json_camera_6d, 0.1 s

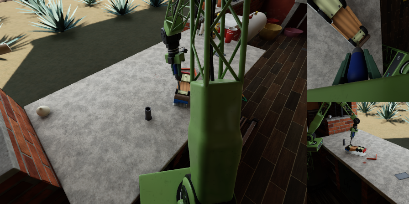R 152 -169 859, 24 81 53, 67 26 -70, 33. Base. Head -8 48. Camera 739, 0 -67 -74
{"arm": {"position": [0.152, -0.169, 0.859], "rotation": [0.703, -0.526, 0.479, 0.669, 0.260, -0.696], "gripper": 0.033}, "base": [0.000, 0.000, 0.000], "head": [-0.138, 0.838]}

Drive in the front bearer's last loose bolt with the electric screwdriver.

{"arm": {"position": [0.152, -0.170, 0.859], "rotation": [0.703, -0.525, 0.479, 0.669, 0.259, -0.697], "gripper": 0.000}, "base": [0.000, 0.000, 0.000], "head": [-0.136, 0.838]}
